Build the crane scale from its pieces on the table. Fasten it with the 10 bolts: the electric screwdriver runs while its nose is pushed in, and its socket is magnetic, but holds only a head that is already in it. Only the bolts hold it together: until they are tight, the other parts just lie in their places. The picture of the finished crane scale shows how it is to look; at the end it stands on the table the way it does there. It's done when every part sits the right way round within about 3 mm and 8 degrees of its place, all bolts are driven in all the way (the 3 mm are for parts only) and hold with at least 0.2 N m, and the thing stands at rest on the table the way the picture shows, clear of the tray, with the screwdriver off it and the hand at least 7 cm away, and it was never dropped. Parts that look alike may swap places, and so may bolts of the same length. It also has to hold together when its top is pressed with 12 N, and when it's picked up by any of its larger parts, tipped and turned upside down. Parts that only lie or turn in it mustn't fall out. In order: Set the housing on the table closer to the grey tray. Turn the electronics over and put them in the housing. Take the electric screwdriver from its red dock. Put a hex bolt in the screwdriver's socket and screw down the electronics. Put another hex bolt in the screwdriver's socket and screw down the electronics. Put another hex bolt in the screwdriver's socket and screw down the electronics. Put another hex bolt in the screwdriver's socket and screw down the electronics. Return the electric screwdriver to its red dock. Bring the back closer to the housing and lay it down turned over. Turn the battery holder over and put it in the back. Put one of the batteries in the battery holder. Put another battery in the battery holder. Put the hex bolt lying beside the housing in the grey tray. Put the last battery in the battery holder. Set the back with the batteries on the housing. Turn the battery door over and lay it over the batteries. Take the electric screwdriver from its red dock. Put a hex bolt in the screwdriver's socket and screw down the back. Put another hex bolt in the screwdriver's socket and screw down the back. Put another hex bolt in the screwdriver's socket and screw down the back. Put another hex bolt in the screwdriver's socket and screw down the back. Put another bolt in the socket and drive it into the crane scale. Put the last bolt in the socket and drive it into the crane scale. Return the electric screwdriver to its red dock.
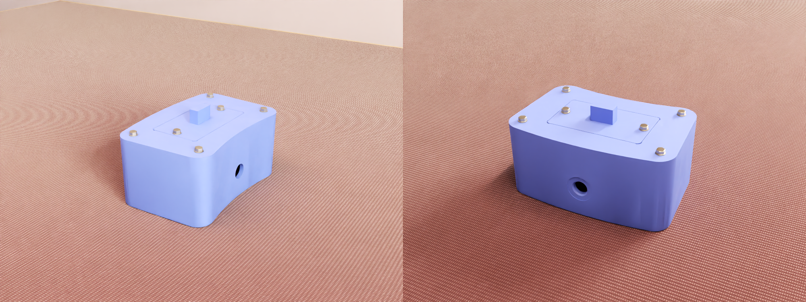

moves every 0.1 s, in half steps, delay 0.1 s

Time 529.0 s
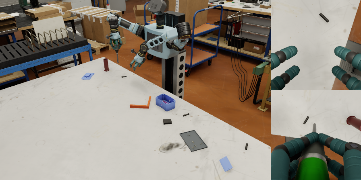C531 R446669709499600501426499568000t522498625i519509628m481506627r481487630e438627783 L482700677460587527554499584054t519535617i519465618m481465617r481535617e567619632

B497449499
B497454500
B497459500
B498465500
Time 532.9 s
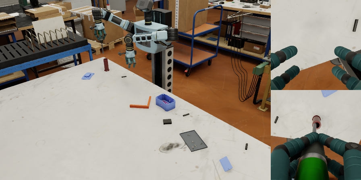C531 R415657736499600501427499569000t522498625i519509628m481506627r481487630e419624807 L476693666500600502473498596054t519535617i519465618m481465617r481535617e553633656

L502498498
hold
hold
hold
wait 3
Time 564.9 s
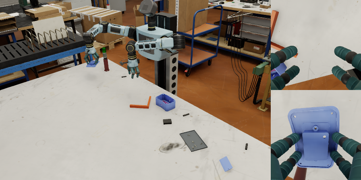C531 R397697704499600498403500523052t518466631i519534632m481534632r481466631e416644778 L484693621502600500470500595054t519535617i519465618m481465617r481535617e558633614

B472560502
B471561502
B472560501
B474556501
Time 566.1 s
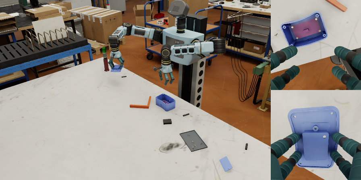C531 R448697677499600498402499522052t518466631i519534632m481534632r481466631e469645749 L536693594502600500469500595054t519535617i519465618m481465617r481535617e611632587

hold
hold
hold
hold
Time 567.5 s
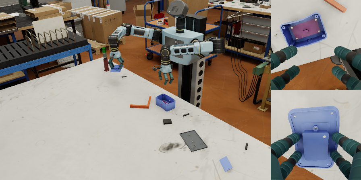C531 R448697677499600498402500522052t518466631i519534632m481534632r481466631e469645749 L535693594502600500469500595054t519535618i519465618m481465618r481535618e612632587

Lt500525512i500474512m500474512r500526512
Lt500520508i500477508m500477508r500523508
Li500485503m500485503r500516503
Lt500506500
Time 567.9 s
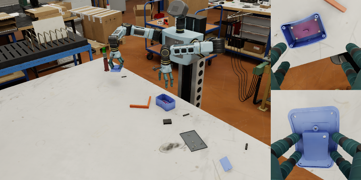C531 R448697677499600498402500522052t518466631i519534632m481534632r481466631e469645749 L535693594502600500469500595103t519560631i519441631m481441631r481559630e612632587

Lr500503500
Lm500499500
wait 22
R502490500 Lm500501500r500499500
R504472501
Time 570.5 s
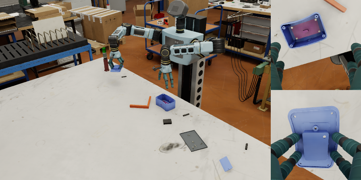C531 R448697677499600498402500522052t518466631i519534632m481534632r481466631e469645749 L535693594502600500469500595112t519566631i519434631m481434631r481566631e612632587

R508450500496500497500 L499498504505500505500t500498501i500503501m500503501r500497501
R520434494492502490500 L491496513521498516500t500494502i500509503m500508503r500492503
R534434484480506476500 L481494523541498528500t500490503i500515504m500514504r500486504
R550454471466512457500 L469492533559496540500t500487503i500521504m500521504r500479504
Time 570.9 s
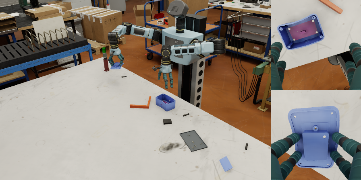C531 R449689676502600495403503523052t518466631i519534632m481534632r481466631e469643750 L534693596498600506469493595107t519562633i519439633m481439633r481562633e613633586

R564480462453516440500 L462492539570496550500t500493501i500513502m500513502r500487502
R576498456442520430500 L459492543575496553500t500493501i500513501m500513501r500487501
R582506453439522427500 L459492543577494556500t500497500i500504500m500504500r500496500
R586506454437522425500e505562560 L459492543579494556500t500494500i500508500m500507500r500492500e536562495
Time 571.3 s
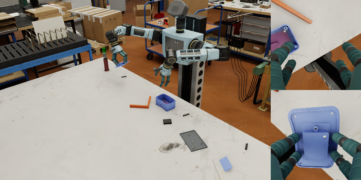C531 R460686669530590469411538525052t518466631i519534632m481534632r481466631e469647754 L528692603474587542475452584079t519551635i519456636m481456636r481544636e619643584

R588508454437522425500 L459492543578494558500t500498499i500501499m500501499r500499499
R588508454438522423500t500512497i500483495m500484495r500516496 L459494543578494558500t500496499i500506499m500506499r500494499
R588510454438522423500t500510498i500489497m500489497r500511498 L459494543580492558500t500499498i500501498m500501498r500499498
R488498508508498510500t500509499i500491498m500491498r500508498 L507500495489500494500t500495499i500505498m500506498r500494498
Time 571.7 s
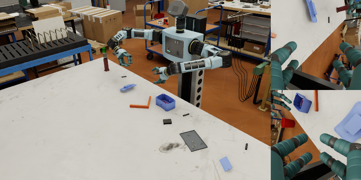C531 R473687661553562442433573516018t518480629i519514627m481514627r481486627e469657763 L522690610453556569491420559071t519547634i519460635m481460635r481540635e624652583

Rt500507500i500494499m500493499r500507499 L520502479t500495499i500506498m500506498r500494498
Rt500506499i500494499m500494499r500506499 Lm500505499r500495499
L509500487484498489500i500503499
Rt500502500
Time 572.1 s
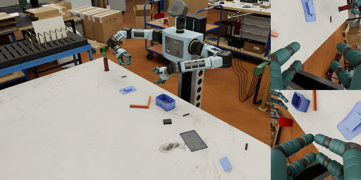C531 R472686662552564443432571517000t518490627i519505625m481506626r481493626e469657762 L522690609454558567490421561060t519542633i519466633m481466633r481534633e624652583

Rt500490504i500515506m500513505r500487505 Lt500503498i500489498m500490498r500510498
Lt500514498i500477498m500478498r500522498
Lt500514499
Rm500506501r500494501 Li500486499
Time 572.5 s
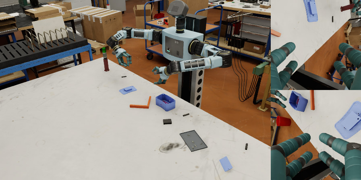C531 R471687662551566445430569518017t518482631i519515630m481516631r481484631e469656762 L522690609455560566489423563079t519549631i519454632m481454632r481546632e624652583

hold
hold
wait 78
R502500500t500495500i500505500m500505500r500496500
R500508492509510508500t500483500i500517500m500516500r500484500
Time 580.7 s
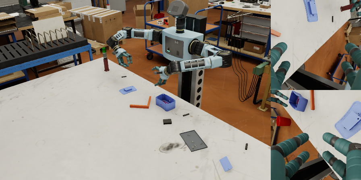C531 R472687662551566445430569518022t518481631i519519631m481520631r481480631e469656762 L522690609455560566489423563095t519556631i519445631m481445631r481555631e624652583

R498518481519522518500t500483500i500517500m500517500r500483500
R494532466531538530500
R491542453539550538500e495452452
R486548446547558544500
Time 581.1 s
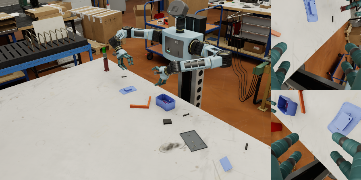C531 R471690659537577447427559535055t518464631i519535631m481535631r481465631e469654760 L522690609455560566489423563095t519556631i519445631m481445631r481555631e624652583

R484550444548560548500
R484552444549562550500i500501500
R486552444549562550500
R487548451544556545500
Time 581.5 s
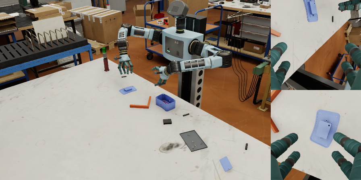C531 R468700650502594465434527570058t518463631i519537631m481537631r481463631e468645747 L522690609455560566489423563095t519556631i519445631m481445631r481555631e624652583

R488540459537548540500
R491526474525532529500
L501498504
R499504496
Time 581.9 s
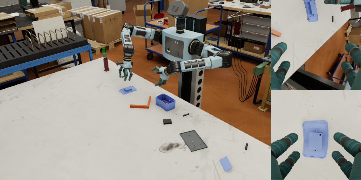C531 R465706643477597487450500587058t518463631i519537631m481537631r481463631e472639727 L522690609455560566489423563095t519556631i519445631m481445631r481555631e624652583

hold
hold
hold
hold
hold
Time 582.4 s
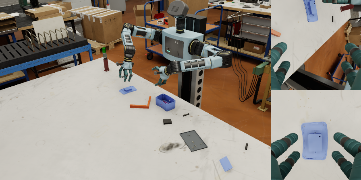C531 R465706643475596489452498588058t518463631i519537631m481537631r481463631e473639724 L522690609455560566489423563095t519556631i519445631m481445631r481555631e624652583

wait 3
Rt500502500i500498500m500498500r500502500
R503510505503500494500i500496500m500496500r500504500
R507528505507500487500t500507499i500489499m500489499r500511499
R513552507513500474500t500512498i500483497m500482497r500518497
R517572505517502465500t500501500i500501500m500500501r500500501
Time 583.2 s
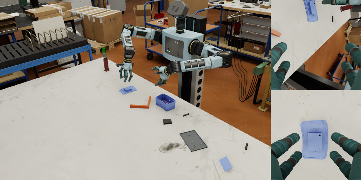C531 R466708643477597490452498588051t518466631i519533631m481533631r481467631e473640723 L522690609455560566489423563095t519556631i519445631m481445631r481555631e624652583

R515580505517502465500i500505501m500505501r500495501
R511578506511500474500
R507568507507500485500
R505560507m500502500
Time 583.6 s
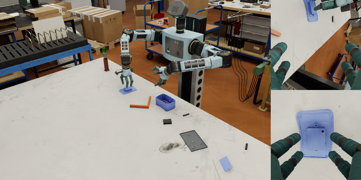C531 R468721644496600500452498588049t518467631i519532631m481532631r481468631e472648719 L522690609455560566489423563095t519556631i519445631m481445631r481555631e624652583

R503546507
R501530504
R502516502
R502508502
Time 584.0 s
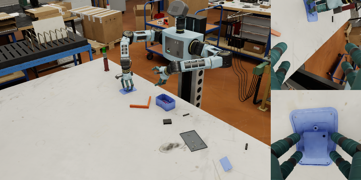C531 R469728644498600501452498588050t518467631i519532631m481533631r481468631e472653717 L522690609455560566489423563095t519556631i519445631m481445631r481555631e624652583

hold
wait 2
Rt500502500i500497500m500498500r500502500
Rt500512500i500488500m500488500r500512500
Ri500488500
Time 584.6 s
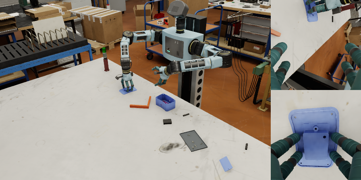C531 R469729644498600501452498588050t518467631i519532631m481533631r481468631e472653717 L522690609455560566489423563095t519556631i519445631m481445631r481555631e624652583

Rt500505500i500498500m500495500r500505500
Rt500503499i500492498m500494498r500506498
Rt500507497i500485495m500486496r500513496
Rt500510496i500481493m500482494r500517494
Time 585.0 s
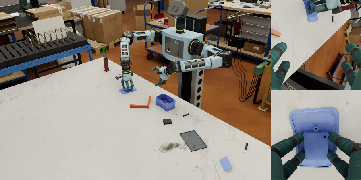C531 R469729644498600501452498588037t518474631i519527632m481527632r481474632e472653717 L522690609455560566489423563095t519556631i519445631m481445631r481555631e624652583

Ri500483495m500484495
Ri500484495
hold
hold
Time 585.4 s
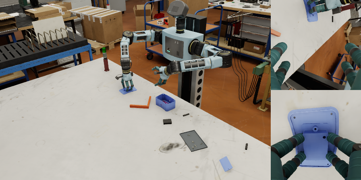C531 R469729644498600501452498588033t518475630i519524631m481525631r481475631e472653717 L522690609455560566489423563095t519556631i519445631m481445631r481555631e624652583

hold
hold
hold
hold
hold
hold
Rt500509498
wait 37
R502488502e502488498
R502466502
R502438500
R504414503
R506398503
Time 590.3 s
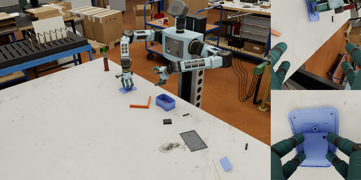C531 R469727644498600501452498588033t518475630i519524631m481525631r481475631e472650718 L522690609455560566489423563095t519556631i519445631m481445631r481555631e624652583

R507390503
R511394504493500495500
R517410507478498486500
R522430512461496472500
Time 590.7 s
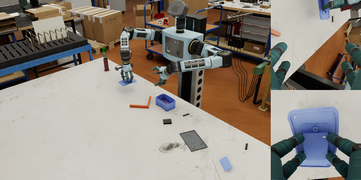C531 R470709644498600499452500588033t518475630i519524631m481525631r481475631e473643720 L522690609455560566489423563095t519556631i519445631m481445631r481555631e624652583

R528448516442494460500
R533460519431494454500
R535466521424494451500m500484495
R537468521422492448500e491572631 L497498506510498502500
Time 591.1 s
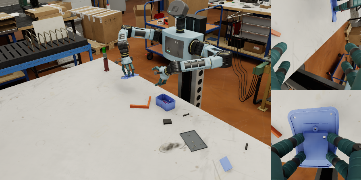C531 R475699645516595474452531582033t518475630i519524631m481525631r481475631e468646736 L522690609455560566489423563095t519556631i519445631m481445631r481555631e624652583

R537472521423492446500 L489496512526496505500
R537472519421492446500 L481496523547492511500
R537474517421494446500 L472496529564488516500
R537476517421494446500 L469496535578486519500t500499500e483538495
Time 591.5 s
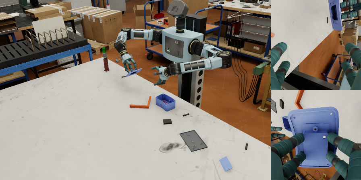C531 R480694647538573443462569562033t518475630i519524631m481525631r481475631e468657756 L521690610453554570489418556095t519556631i519445631m481445631r481555631e623653583

R538478515422496448500e524590554 L464494538584484520500
R540482506428496451500 L459494545572484518500
R547484489441498460500 L450492558551488512500i500501500
R550488471457500471500 L449494565527492507500
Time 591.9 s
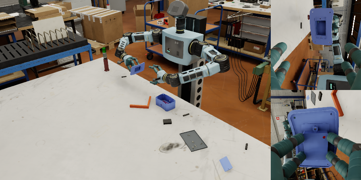C531 R488689649557524422486597520033t518475630i519524631m481525631r481476631e471671766 L515688617444513582496401513094t519555631i519444631m481445631r481555631e620659582

R548494460475500483500 L455496563
R538498463 L468498549
R523500474
hold
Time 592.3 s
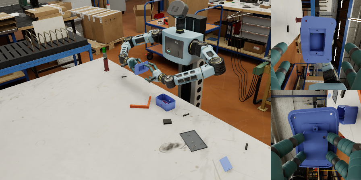C531 R495687644559502419498600502033t518475630i519524631m481525631r481476631e472680762 L507687626441502581499400501093t519555631i519445631m481445631r481555631e613662581

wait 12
Rt501508498
hold
hold
hold
hold
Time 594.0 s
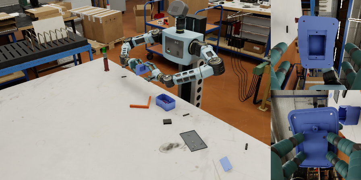C531 R496687642559502419499600501033t519475630i519524631m481524631r481475631e472681761 L506687628441501580499400501093t519555631i519445631m481445631r481555631e613663581

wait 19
Ri501485495
Ri501485495
Rt499508498i501485495m501484494
Ri501485495m501484494
Ri501485496m501484495r501517495
Ri501485496m501484495r501517495
Ri501485496m501484495r501517495
Ri501485496m501484495r501517495
Ri501485495m501484495r501517494
Ri501485495m501484495r501517494
Ri501485495m501484495r501517494
Ri501485496m501484495r501517495
Ri501485496m501484495r501517495
Ri501485496m501484495r501517495
Ri501485496m501484495r501517495
Rm501484495r501517495
Ri501485495m501484495
Ri501485495m501484495
Ri501485495m501484495 L497498507502500500500
Ri501485496m501484495r501517495 L487498516502502502500
